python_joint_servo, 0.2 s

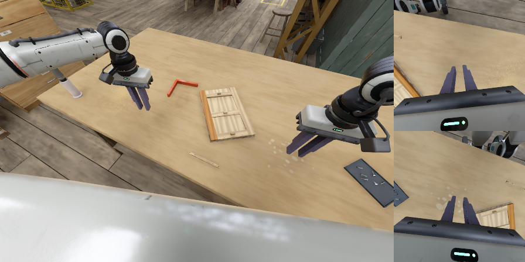R joints 89 65 -91 124 -92 88 -112, 371 -270 132, 0 0 -100, 17 98 0, 23. L joints 85 48 -90 88 86 -86 39, 512 284 101, 0 0 -100, 2 100 0, 22. Torso joints 339. Base. Camera 139 10 535, 54 8 -84, 14 -99 0
right.servo_j([1.551, 1.140, -1.595, 2.158, -1.597, 1.544, -1.948])
right.gripper.move(0.023)
left.servo_j([1.478, 0.845, -1.574, 1.539, 1.509, -1.496, 0.678])
left.gripper.move(0.022)
torso.move(0.339)
base.move(0.000, 0.000, 0.000)

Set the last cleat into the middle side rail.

right.servo_j([1.552, 1.140, -1.594, 2.159, -1.597, 1.545, -1.947])
left.servo_j([1.460, 0.820, -1.564, 1.669, 1.491, -1.504, 1.043])
